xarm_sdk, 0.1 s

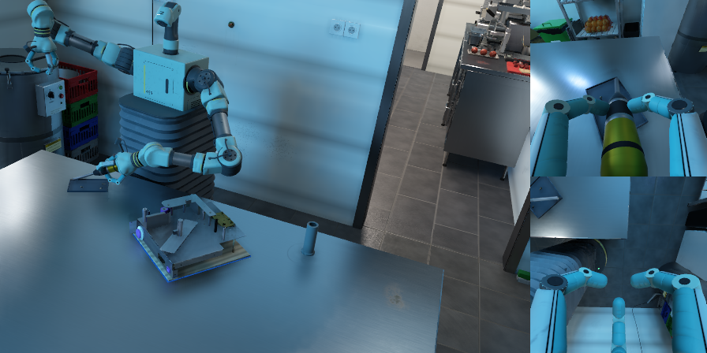R 356 -369 348, 0 0 -100, -34 -94 0, 36, tips 0 -26 133, 23 13 133, -22 13 133. L 446 21 70, 29 -84 -46, -81 -47 35, 28, tips 0 22 132, 16 -12 131, -22 -8 132. Base. Camera 1734 1353 1025, -80 -39 -46, -49 86 11
right.set_servo_cartesian([355.7, -369.4, 348.1, -180.0, 0.3, -19.9])
right.set_gripper_position(215)
right.move_thumb(0.0, -26.0, 132.7)
right.move_index(22.7, 13.3, 132.7)
right.move_middle(-22.1, 13.0, 132.6)
left.set_servo_cartesian([446.2, 21.0, 70.1, 142.8, -54.7, -28.2])
left.set_gripper_position(169)
left.move_thumb(0.0, 21.8, 131.9)
left.move_index(16.3, -12.5, 130.9)
left.move_middle(-22.5, -8.4, 131.6)
base.move(0.0, 0.0, 0.0)

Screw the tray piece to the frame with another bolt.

right.set_servo_cartesian([355.7, -369.8, 348.0, -179.9, 0.3, -19.9])
right.move_thumb(0.0, -25.9, 132.7)
right.move_index(23.4, 13.7, 132.7)
right.move_middle(-22.3, 13.2, 132.7)
left.set_servo_cartesian([445.3, 19.1, 69.6, 161.2, -60.0, -50.2])
left.set_gripper_position(80)
left.move_thumb(0.0, 6.0, 121.1)
left.move_index(-3.5, 1.5, 114.3)
left.move_middle(0.7, 1.4, 114.6)
